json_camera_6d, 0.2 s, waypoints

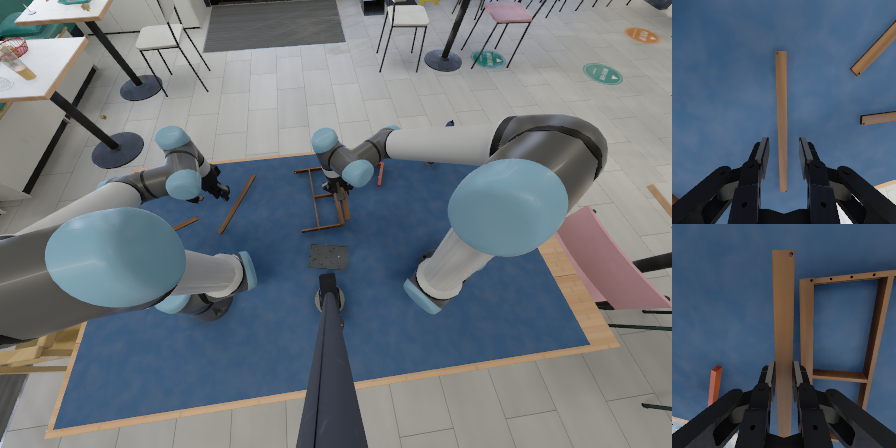R 27 -126 878, 21 39 90, -97 19 15, 18. L -441 -109 852, -1 43 90, -95 -29 13, 34. Camera 843, 0 -43 -90
{"right": {"position": [0.027, -0.126, 0.878], "rotation": [0.118, 0.900, -0.420, -0.970, 0.195, 0.146], "gripper": 0.018}, "left": {"position": [-0.441, -0.109, 0.852], "rotation": [-0.316, 0.856, -0.410, -0.949, -0.289, 0.129], "gripper": 0.034}}

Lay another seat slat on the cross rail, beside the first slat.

{"right": {"position": [-0.008, -0.126, 0.887], "rotation": [0.161, 0.890, -0.426, -0.962, 0.238, 0.133], "gripper": 0.008}, "left": {"position": [-0.441, -0.109, 0.852], "rotation": [-0.316, 0.856, -0.409, -0.949, -0.288, 0.131], "gripper": 0.034}}
